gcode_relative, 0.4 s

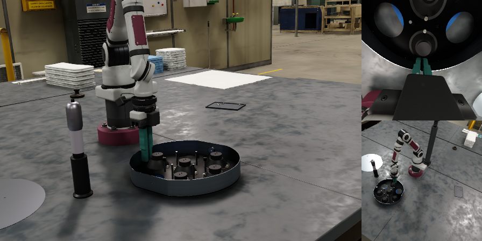R 268 -98 27, -2 -1 -100, 21 -98 0, 6. Camera 1169 -741 435, -73 63 -27, 66 75 -5

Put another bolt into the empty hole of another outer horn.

G91 G1 X0.0 Y0.0 Z-1.2 A0.0 B0.0 C0.0 S3.6
